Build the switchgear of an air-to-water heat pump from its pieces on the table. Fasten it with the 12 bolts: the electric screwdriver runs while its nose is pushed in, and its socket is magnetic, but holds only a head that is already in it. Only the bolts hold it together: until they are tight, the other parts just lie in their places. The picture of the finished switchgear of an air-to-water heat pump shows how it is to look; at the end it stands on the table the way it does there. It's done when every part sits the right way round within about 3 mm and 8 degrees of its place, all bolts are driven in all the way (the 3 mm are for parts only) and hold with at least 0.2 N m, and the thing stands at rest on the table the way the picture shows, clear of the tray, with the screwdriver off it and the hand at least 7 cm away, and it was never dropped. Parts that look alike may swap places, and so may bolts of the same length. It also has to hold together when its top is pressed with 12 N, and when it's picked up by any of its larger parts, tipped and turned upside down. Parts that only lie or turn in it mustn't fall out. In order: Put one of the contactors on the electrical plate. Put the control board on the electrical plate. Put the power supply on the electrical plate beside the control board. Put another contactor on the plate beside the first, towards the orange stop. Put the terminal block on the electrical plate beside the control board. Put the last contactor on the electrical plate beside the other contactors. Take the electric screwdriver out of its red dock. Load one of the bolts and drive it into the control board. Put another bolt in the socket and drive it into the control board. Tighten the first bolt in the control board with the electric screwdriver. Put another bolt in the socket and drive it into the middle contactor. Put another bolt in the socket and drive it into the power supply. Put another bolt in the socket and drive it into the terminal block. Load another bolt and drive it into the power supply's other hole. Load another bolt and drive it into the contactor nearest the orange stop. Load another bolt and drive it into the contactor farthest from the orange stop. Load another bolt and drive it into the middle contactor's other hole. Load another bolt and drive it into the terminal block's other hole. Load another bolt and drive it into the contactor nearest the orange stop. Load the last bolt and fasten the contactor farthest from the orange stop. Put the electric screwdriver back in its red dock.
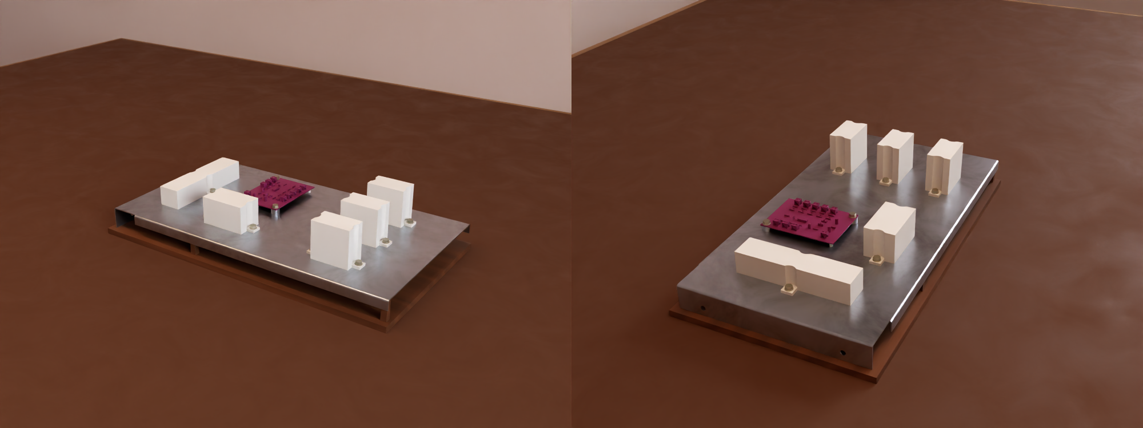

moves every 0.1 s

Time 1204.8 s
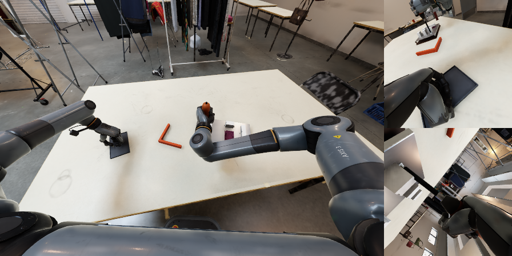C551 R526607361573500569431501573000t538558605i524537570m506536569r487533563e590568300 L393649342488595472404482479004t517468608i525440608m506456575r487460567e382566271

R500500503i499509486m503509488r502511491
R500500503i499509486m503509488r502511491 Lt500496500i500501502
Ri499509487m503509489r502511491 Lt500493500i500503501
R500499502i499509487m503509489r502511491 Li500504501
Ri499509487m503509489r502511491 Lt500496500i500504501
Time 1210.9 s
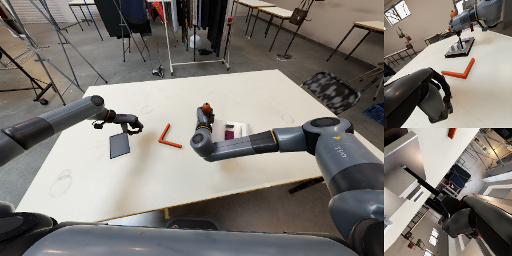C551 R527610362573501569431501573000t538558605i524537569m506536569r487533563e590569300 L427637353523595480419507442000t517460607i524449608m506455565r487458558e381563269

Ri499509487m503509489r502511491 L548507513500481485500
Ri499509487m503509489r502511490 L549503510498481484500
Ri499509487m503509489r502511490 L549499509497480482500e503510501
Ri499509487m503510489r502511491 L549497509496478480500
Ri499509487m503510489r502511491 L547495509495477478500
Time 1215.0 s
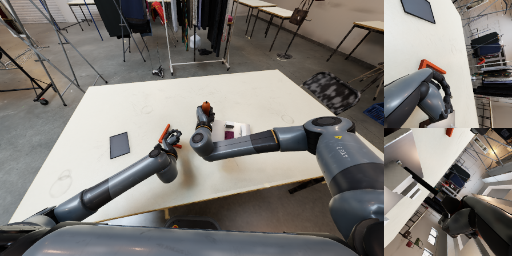C551 R526606361573499569431501573000t538558605i524537570m506536569r487533563e590569299 L487624348554487583562439450000t518460607i524449608m506455565r487458558e402608251

Ri499509486m503509489r502511491 Lt500498499
Ri499509486m503509489r502511491
Ri499509486m503509489r502511491
Ri499509486m503509489r502511491
Ri499509486m503509489r502511491
Ri499509486m503509489r502511491
Ri499509486m503509489r502511491
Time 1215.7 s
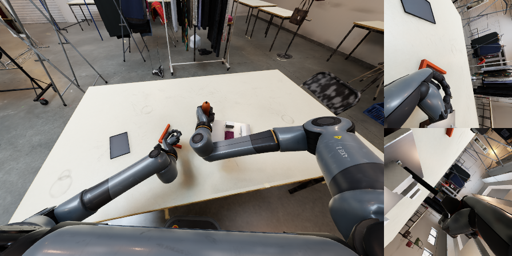C551 R526607361573499569431501573000t538558605i524537570m506536569r487533563e590569299 L487625347554487583562439450000t517459607i524449608m506455565r487458558e402608250

Ri499509486m503509489r502511491
Ri499509486m503509489r502511491
Ri499509486m503509489r502511491
Ri499509487m503509489r502511491
Ri499509487m503509489r502511491
Ri499509486m503509489r502511491
Ri499509486m503509489r502511491
Ri499509486m503509489r502511491
Ri499509486m503509489r502511491
Ri499509486m503509489r502511491
Ri499509486m503509489r502511491
Ri499509486m503509489r502511491
Ri499509486m503509489r502511491
Ri499509486m503509489r502511491
Ri499509486m503509489r502511491
Ri499509486m503509489r502511491
Ri499509486m503509489r502511491 Lt501498500
Ri499509486m503509489r502511491
Ri499509486m503509489r502511491
Ri499509487m503509489r502511491
Ri499509487m503509489r502511491
Ri499509486m503509489r502511491
Ri499509486m503509489r502511491
Ri499509486m503509489r502511491
Ri499509486m503509489r502511491
Ri499509486m503509489r502511491
Ri499509486m503509489r502511491
Ri499509486m503509489r502511491
Ri499509486m503509489r502511491
Ri499509486m503509489r502511491
Ri499509486m503509489r502511491
Ri499509486m503509489r502511491
Ri499509486m503509489r502511491
Ri499509486m503509489r502511491
Ri499509486m503509489r502511491
Ri499509486m503509489r502511491
Ri499509487m503509489r502511491
Ri499509487m503509489r502511491
Ri499509486m503509489r502511491
Ri499509486m503509489r502511491
Ri499509486m503509489r502511491
Ri499509486m503509489r502511491
Ri499509486m503509489r502511491
Ri499509486m503509489r502511491
Ri499509486m503509489r502511491
Ri499509486m503509489r502511491
Ri499509486m503509489r502511491
Ri499509486m503509489r502511491
Ri499509486m503509489r502511491
R500494500i499509486m503509489r502511491
R500486500i499509486m503509489r502511491e502491502
R499476499498500500500i499509487m503509489r502511491 Le498497503
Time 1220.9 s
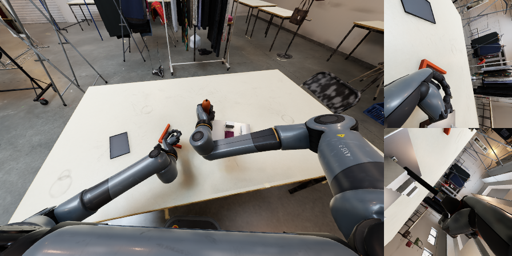C551 R526603361573499569431502573000t538558605i524537570m506536569r487533563e591567300 L487624347554487583562439450000t517459607i524449608m506455565r487458558e402608250

R497470499496499499500i499509487m503509489r502511491
R491474498488497496500i499509486m503509489r502511491
R484482497478494492500i499509486m503509489r502511491
R479488496474492490500i499509486m503509489r502511491
R477491497473491489500i499509486m503509489r502511491
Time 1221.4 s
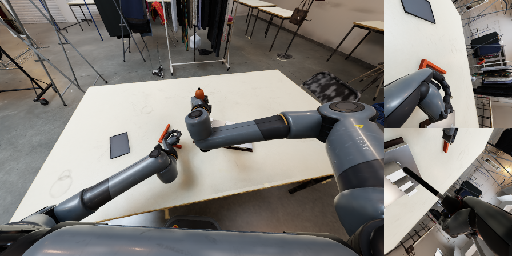C551 R519592359567513573427533560000t538558605i524537570m506536569r487533563e591558302 L487625347554487583562439450000t517459607i524449608m506455565r487458558e402608251

R476492497473490490500i499509486m503509489r502511491e488479509
R476492496474489492500i499509486m503509489r502511491
R477492495475486494500i499509486m503509489r502511491
R478493496475483496500i499509486m503509489r502511491
R479493496477480499500i499509486m503509489r502511491
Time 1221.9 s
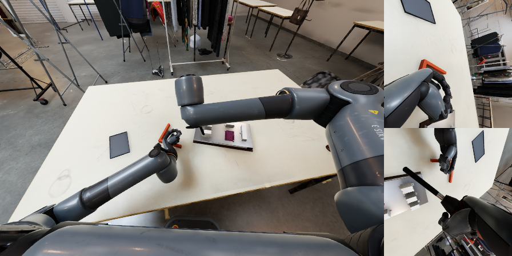C551 R508587357550539577424563517000t538558605i524537570m506536569r487533563e586547305 L487624347554487583562439450000t517459607i524449608m506455565r487458558e402608252

R480492496480478502500i499509486m503509489r502511491
R483492497482477505500i499509486m503509489r502511491
R484492497484476508500i499509486m503509489r502511491
R484492498487475511500i499509486m503509489r502511491
R484493499489475513500i499509486m503509489r502511491
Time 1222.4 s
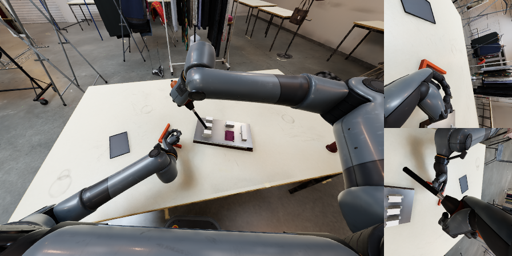C551 R498583356508564576422552464000t538558605i524537570m506536569r487533563e589545303 L487624347554487583562439450000t517459607i524449608m506455565r487458558e402608252

R484494499492475515500i499509486m503509489r502511491
R483496499495476517500i499509486m503509489r502511491e509512495
R483497499498478520500i499509486m503509489r502511491
R484498498501479522500i499509486m503509489r502511491
R485499497504481523500i499509486m503509489r502511491
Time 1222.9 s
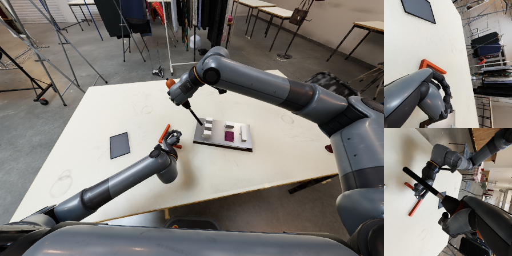C551 R487583356454560566432524431000t538558605i524537570m506536569r487533563e594555300 L487625347554487583562439450000t517459607i524449608m506455565r487458558e402608251

R485498497505484524500i499509486m503509489r502511491
R485500498506486525500i499509486m503509489r502511491
R484501498508486526500i499509486m503509489r502511491
R484500499509487525500i499509486m503509489r502511491
R485500499508488524500i499509486m503509489r502511491
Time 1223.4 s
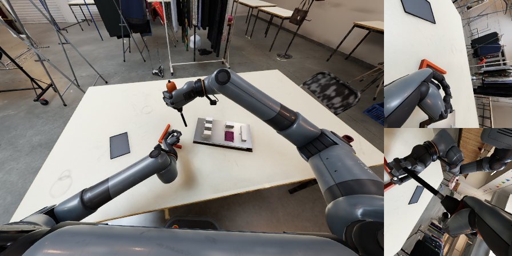C551 R477583356419521554445506416000t538558605i524537570m506536569r487533563e592577295 L486625347554487583562439450000t517459607i524449608m506455565r487458558e402608251

R487504499507489521500i499509486m503509489r502511491
R490509498505491517500i499509486m503509489r502511491
R494511499503495509500i499509486m503509489r502511491
R498511500i499509487m503509489r502511491e496505498
R499507500i499509487m503509489r502511491
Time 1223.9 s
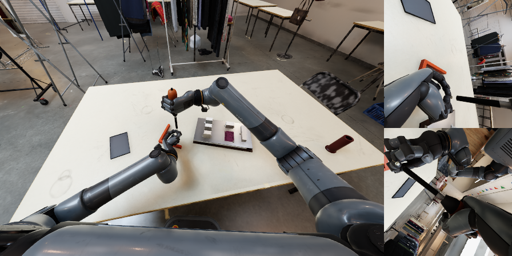C551 R472588356411499546454501411000t538558605i524537570m506536569r487533563e582592291 L487625347554487583562439450000t517459607i524449608m506455565r487458558e402608251

R500502499i499509486m503509489r502511491
Ri499509486m503509489r502511491
Ri499509486m503509489r502511491
Ri499509486m503509489r502511491
Ri499509486m503509489r502511491 L500499500
Ri499509486m503509489r502511491
Ri499509486m503509489r502511491
Ri499509486m503509489r502511491
Ri499509487m503509489r502511491
Ri499509487m503509489r502511491
Ri499509486m503509489r502511491
Ri499509486m503509489r502511491 Lt502498499
Ri499509486m503509489r502511491
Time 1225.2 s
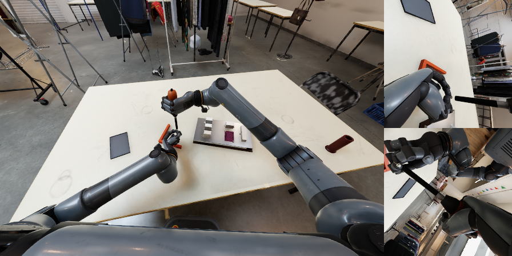C551 R472588356411500546454501411000t538558605i524537569m506536569r487533563e582592291 L487625347554487583562439450000t517459607i524449608m506455565r487458558e402608251

Ri499509486m503509489r502511491
Ri499509486m503509489r502511491
Ri499509486m503509489r502511491
Ri499509486m503509489r502511491
Ri499509486m503509489r502511491
Ri499509487m503509489r502511491
Ri499509487m503509489r502511491
Ri499509486m503509489r502511491
Ri499509486m503509489r502511491
Ri499509486m503509489r502511491
Ri499509486m503509489r502511491
Ri499509486m503509489r502511491
Ri499509486m503509489r502511491
Ri499509486m503509489r502511491
Ri499509486m503509489r502511491
Ri499509487m503509489r502511491
Ri499509487m503509489r502511491
Ri499509486m503509489r502511491 L501498499501500499500
Ri499509486m503509489r502511491 L501496499502500497500
Ri499509486m503509489r502511491 L502495499502501497500
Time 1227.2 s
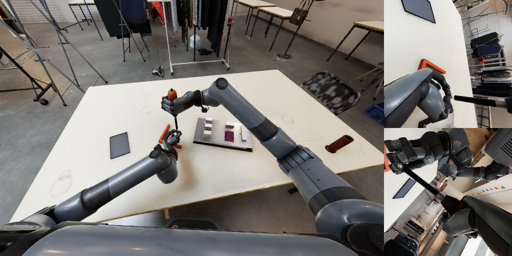C551 R472588356411500546454501411000t538558605i524537569m506536569r487533563e582592291 L487624347553485583561439450000t517459607i524449608m506455565r487458558e402608251

Ri499509486m503509489r502511491 L502495499502501497500t501498499
Ri499509486m503509489r502511491 L501496499502500498500
Ri499509486m503509489r502511491 L500497499
Ri499509486m503509489r502511491 L499498498
Ri499509487m503509489r502511491 L498498498
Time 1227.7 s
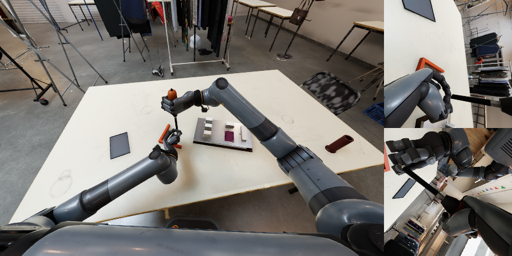C551 R472588356411500546454501411000t538558605i524537569m506536569r487533563e582592291 L487622347553481582559438448000t517459607i524449608m506455565r487458558e402608250

Ri499509487m503509489r502511491 L498498500
Ri499509486m503509489r502511491 L498498502
Ri499509486m503509489r502511491 L499499503
Ri499509486m503509489r502511491 L501499503
Ri499509486m503509489r502511491 L502499501
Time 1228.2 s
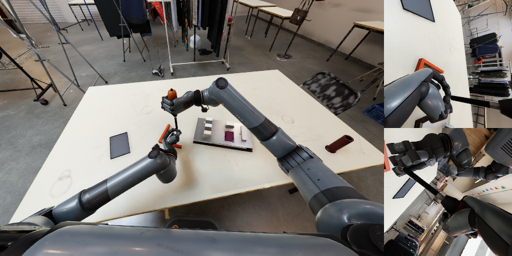C551 R472588356411500546454501411000t538558605i524537570m506536569r487533563e582592291 L486622348553481582559438448000t517459607i524449608m506455565r487458558e402608250

Ri499509486m503509489r502511491 L502499500
Ri499509486m503509489r502511491 L502498499t502498500
Ri499509487m503509489r502511491 L502498498500501500500
Ri499509487m503509489r502511491 L500499498500504500500
R499499499500498500500i499509487m503509489r502511491 L498500500499508500500
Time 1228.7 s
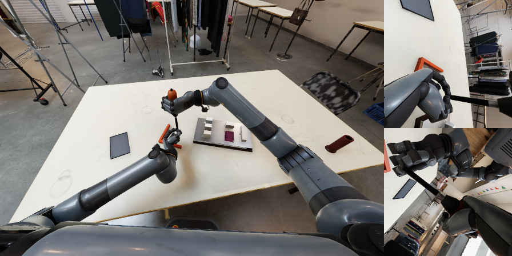C551 R472588356411500546454501411000t538558605i524537570m506536569r487533563e582591291 L487621347555481581558438446000t517459607i524449608m506455565r487458558e401607250

R498500496500490500500i499509486m503509489r502511491 L497500500499512501500
R496500493499481500500i499509486m503509489r502511491 L497500500498516502500
R496500491499475500500i499509486m503509489r502511491 L498500501498520502500t501497498i500502498
R496499491500476500500i499509487m503509489r502511491 L498499501498521502500
R498499495500489500500i499509487m503509489r502511491 L499499500498511501500
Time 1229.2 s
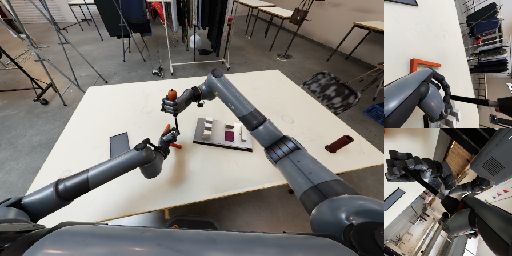C551 R471588352401499515485501401000t538558605i524537569m506536569r487533563e571587298 L486622346578485561541438433000t517459607i524448608m506455565r487458558e389592255

R500498500500503499500i499509487m503509489r502511491e505499500 L500499499499498501500t501498499i500503499
R503498503500513499500i499509487m503509489r502511491 L502499498500487501500
R504498505500518500500i499509486m503509489r502511491 L502499498500481501500
R504499507500522500500i499509486m503509489r502511491e526511483 L502500498500478500500
R504499508500523500500i499509486m503509489r502511491 L502500498500477500500
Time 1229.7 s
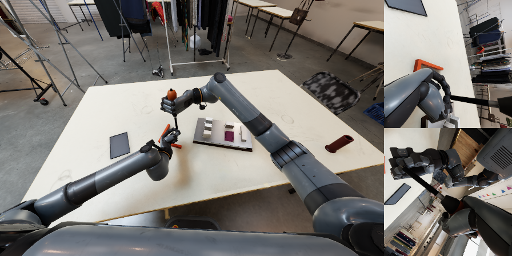C551 R471588354407500537463501407000t538558605i524537569m506536569r487533563e579591293 L486622347562487577555438444000t517459607i524449608m506455565r487458558e396602253

R505500507500523500500i499509487m503509489r502511491 L503500498500476500500
R506500507500524499500i499509487m503509489r502511491e527499487 L504500499500476500500t501497499i500503498e543531500
R507500507500525499500i499509487m503509489r502511491e530489491 L504500499500475500500
R508500506500524500500i499509486m503509489r502511491e530479496 L503499500500476500500
R505499502500512501500i499509486m503509489r502511491e516487499 L501498500500488499500
